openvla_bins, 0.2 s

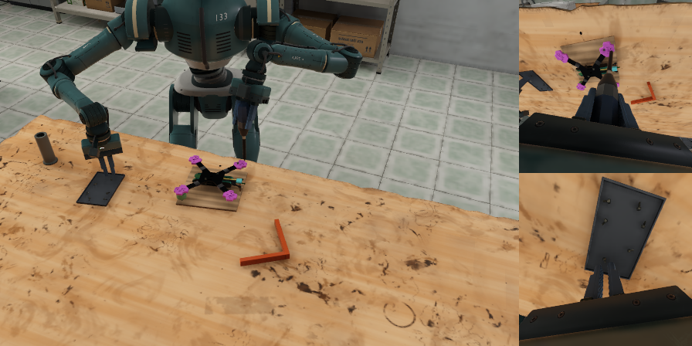R -479 -7 1379, 0 77 63, -94 21 -25, 10. L -51 -147 1274, -25 93 28, 84 35 -42, 34. Base. Camera 905, 0 -77 -63

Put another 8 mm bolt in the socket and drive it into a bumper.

128 132 131 128 128 128 24 127 130 129 128 128 128 0 128 128 128
